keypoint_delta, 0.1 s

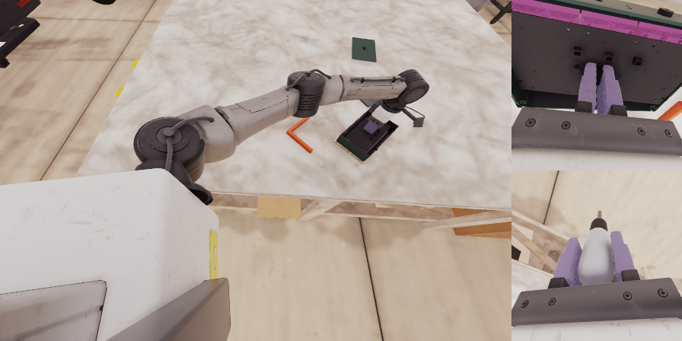R 377 241 -318, 12 98 -18, -82 -1 -58, 34. L 448 531 431, -5 100 -7, -74 -8 -67, 7. Base. Camera 1346, 0 91 42, 100 0 0

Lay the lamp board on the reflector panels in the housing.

R500499500484500488518500512 L497503496509501508502499502 B500500500
